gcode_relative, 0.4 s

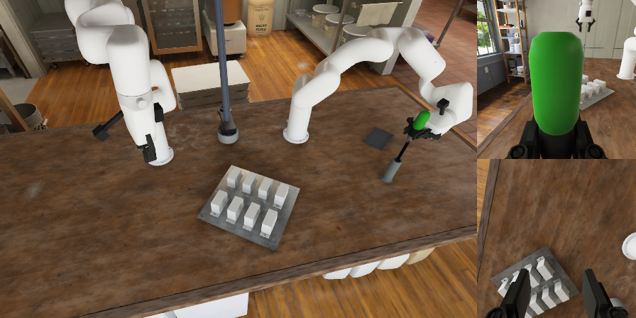R 421 -298 1133, 2 -9 -100, -94 -34 1, 55. L 408 601 1015, 26 -97 1, -97 -26 0, 28. Camera 989 -172 1624, -68 16 -71, 22 98 0

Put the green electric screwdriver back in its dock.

T1 G91 G1 X0.0 Y0.0 Z0.0 A0.0 B0.0 C0.0 S54.4
T2 G91 G1 X-0.1 Y0.1 Z-32.5 A0.0 B0.0 C0.0 S0.0
